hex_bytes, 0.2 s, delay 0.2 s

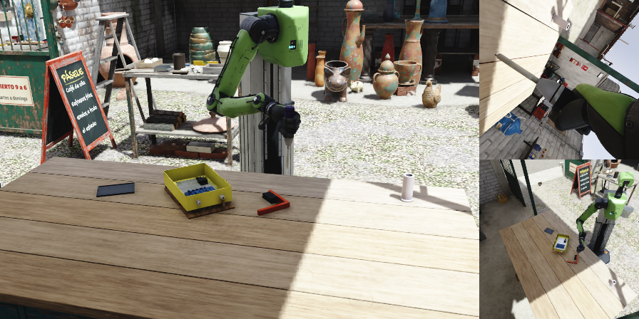R 147 528 1593, -16 10 -98, 98 11 -15, 0, tips 36 63 103, 20 35 71, 6 34 70, -9 30 66. Base. Camera 1590, -1 37 93, 100 3 0

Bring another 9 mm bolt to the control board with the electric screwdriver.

7EC81D80F8097DB811FFF8008008008047F57EF80080080080080080080080080F
